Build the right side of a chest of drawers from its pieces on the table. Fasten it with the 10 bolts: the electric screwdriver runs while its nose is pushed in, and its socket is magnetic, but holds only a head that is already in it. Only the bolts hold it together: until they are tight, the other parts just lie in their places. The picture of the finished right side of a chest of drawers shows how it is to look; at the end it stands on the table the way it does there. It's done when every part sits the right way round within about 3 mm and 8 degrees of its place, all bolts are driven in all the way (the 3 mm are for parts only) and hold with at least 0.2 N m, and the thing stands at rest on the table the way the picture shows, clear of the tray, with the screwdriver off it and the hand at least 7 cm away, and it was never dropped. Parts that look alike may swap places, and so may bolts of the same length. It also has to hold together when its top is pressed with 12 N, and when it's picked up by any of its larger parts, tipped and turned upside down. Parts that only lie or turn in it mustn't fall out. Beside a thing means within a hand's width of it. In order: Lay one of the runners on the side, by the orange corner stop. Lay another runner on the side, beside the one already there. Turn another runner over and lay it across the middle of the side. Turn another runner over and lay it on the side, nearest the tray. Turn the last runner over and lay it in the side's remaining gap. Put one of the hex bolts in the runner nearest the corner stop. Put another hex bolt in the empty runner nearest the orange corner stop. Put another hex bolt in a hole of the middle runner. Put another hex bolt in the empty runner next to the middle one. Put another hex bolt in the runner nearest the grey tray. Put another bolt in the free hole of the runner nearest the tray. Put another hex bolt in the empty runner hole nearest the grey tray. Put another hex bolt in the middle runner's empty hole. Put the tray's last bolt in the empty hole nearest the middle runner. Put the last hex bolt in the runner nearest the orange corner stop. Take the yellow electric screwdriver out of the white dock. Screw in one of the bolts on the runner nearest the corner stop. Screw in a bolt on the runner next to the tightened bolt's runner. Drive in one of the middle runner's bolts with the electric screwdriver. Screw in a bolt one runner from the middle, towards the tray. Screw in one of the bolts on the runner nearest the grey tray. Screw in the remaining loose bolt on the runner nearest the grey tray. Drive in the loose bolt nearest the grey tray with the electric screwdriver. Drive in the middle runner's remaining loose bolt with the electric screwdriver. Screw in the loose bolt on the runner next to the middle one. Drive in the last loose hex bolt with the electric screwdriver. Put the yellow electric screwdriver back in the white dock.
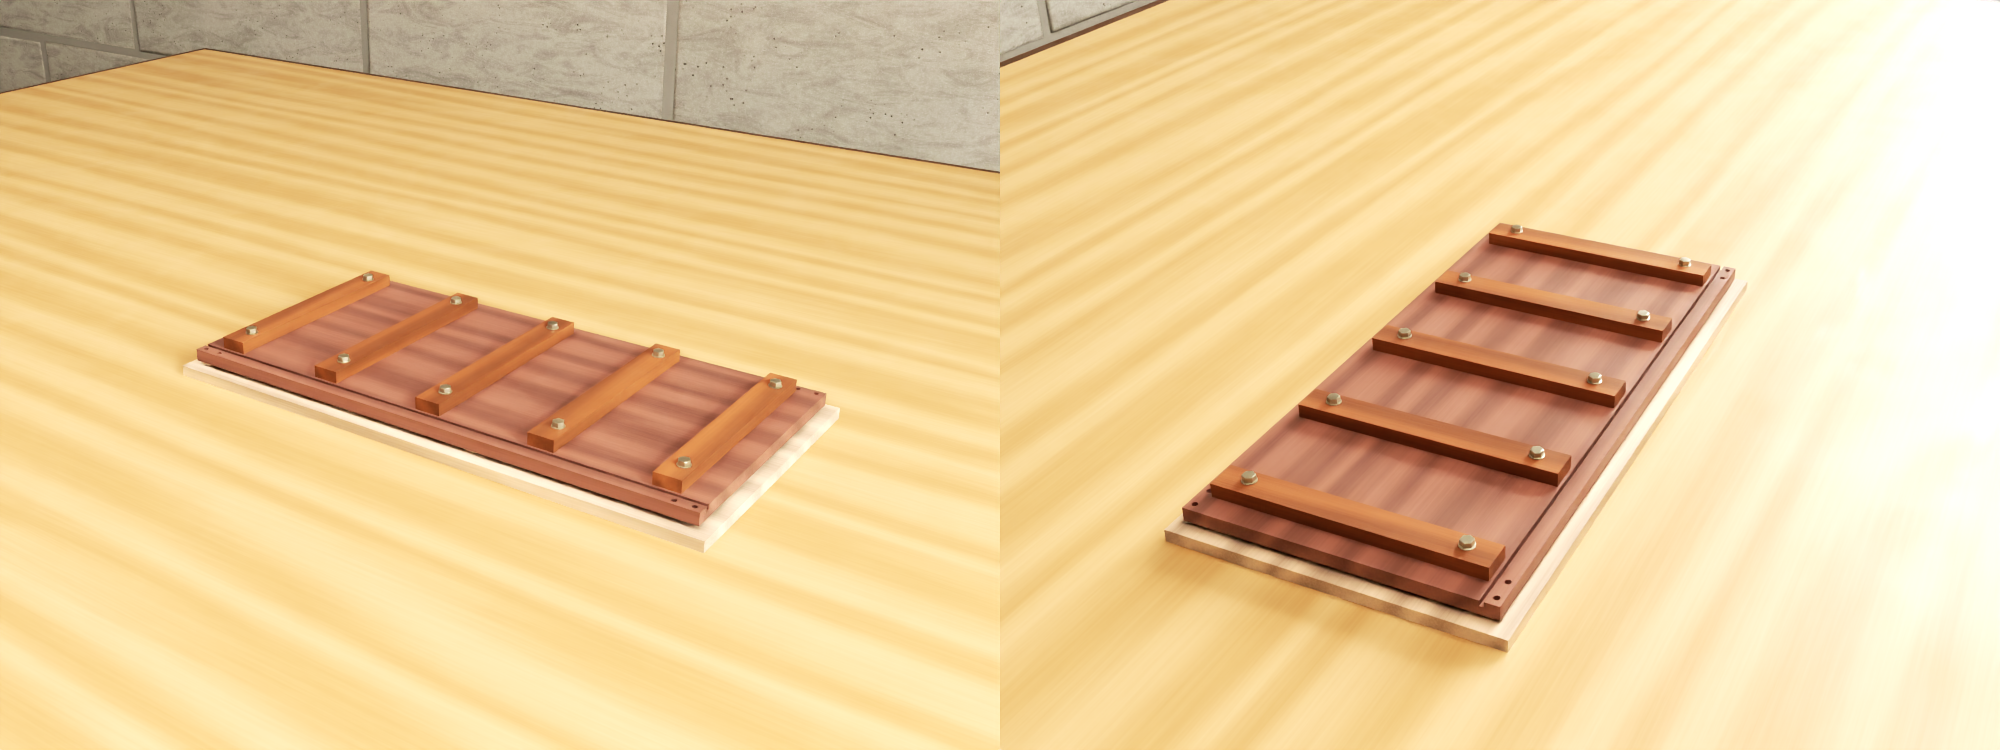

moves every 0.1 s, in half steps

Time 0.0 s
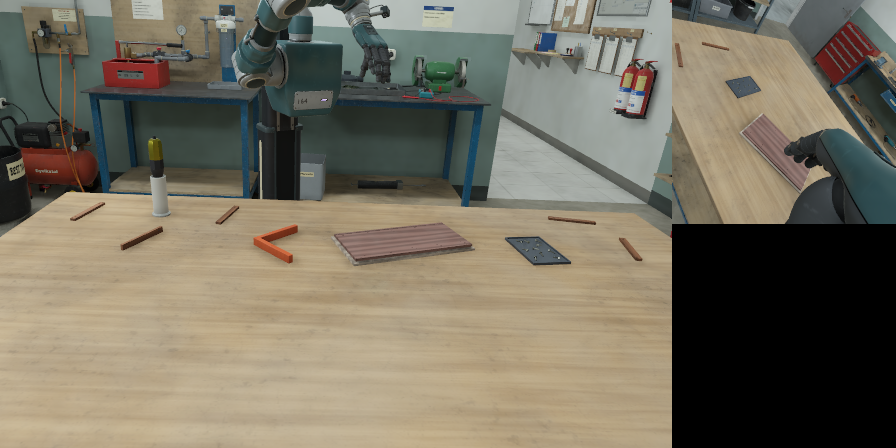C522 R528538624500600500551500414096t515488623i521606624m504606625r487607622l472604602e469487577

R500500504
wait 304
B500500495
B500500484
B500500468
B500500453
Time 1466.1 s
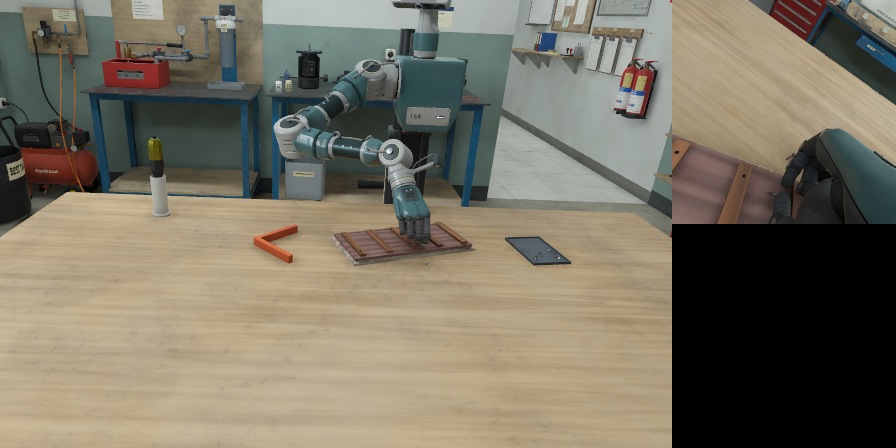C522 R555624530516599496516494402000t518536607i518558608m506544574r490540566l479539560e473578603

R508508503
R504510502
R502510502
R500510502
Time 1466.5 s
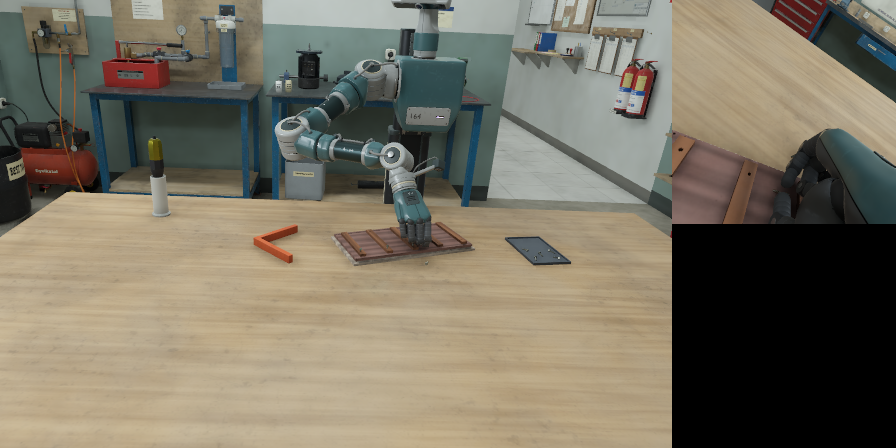C522 R556626530516599496516494402000t518536607i518558608m506544574r490540566l479539560e474579603

R502508502
R500508502
R502498502
Rt499499500
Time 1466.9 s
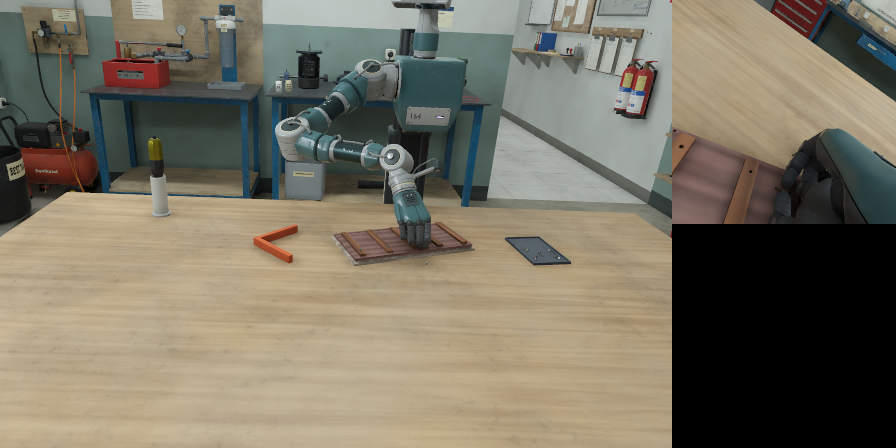C522 R555626530516599496516494402000t518537606i518558608m506544574r490540566l479539560e474580603

hold
hold
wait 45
Rt500502500i500497500
Rt500504500i500495500
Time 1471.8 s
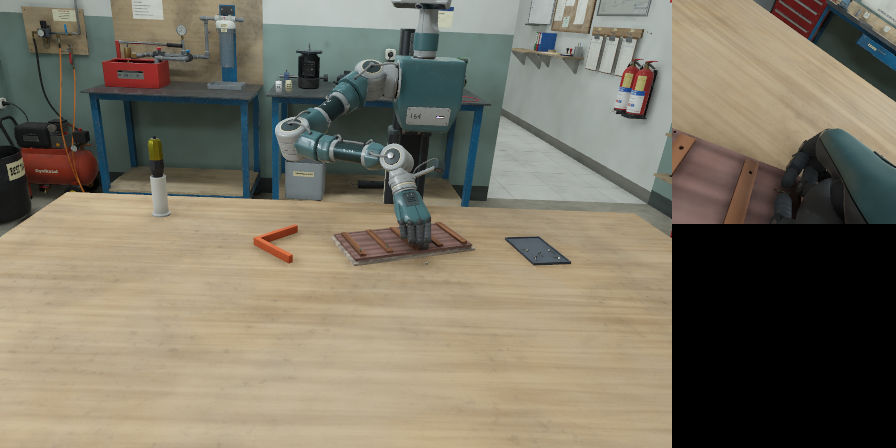C522 R556626530516599496516494402000t517536606i518558608m506544574r490540566l479539560e474580603

Ri501495500
Rt501504500i501495499
Rt500503500
Rt500499500i500499500
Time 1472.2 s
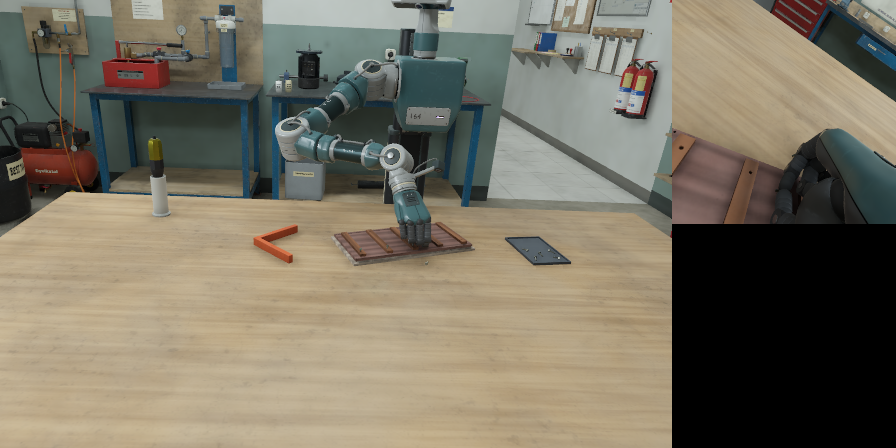C522 R556626530516599496516494402000t518540607i519553608m506544574r490540566l479539560e474580603

Rt500501498i500498498m500500499r500501498l500500499
Rt500502498i500497498m500500497r500500497l500500497
hold
Rm500500497r500500497
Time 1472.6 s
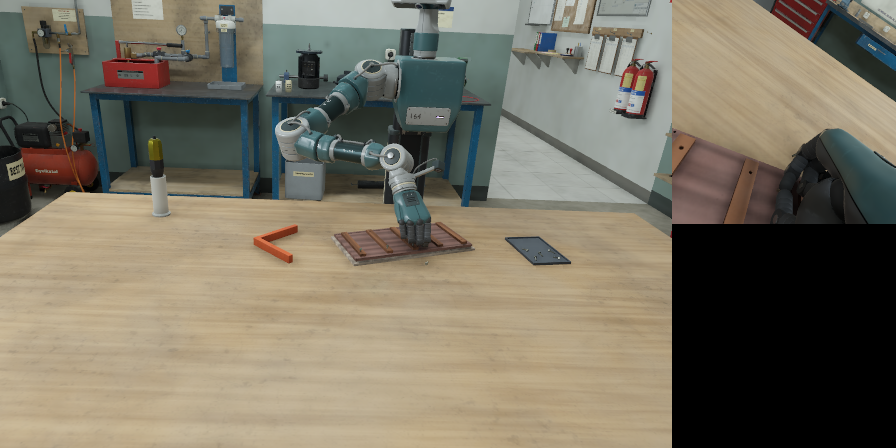C522 R556626530516599496516494402000t517540606i519552607m506544572r490540564l479539558e474580603

Rm500500497l500501498
Rm500500497r500501498
Rr500501498l500501498
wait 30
Rt501502499
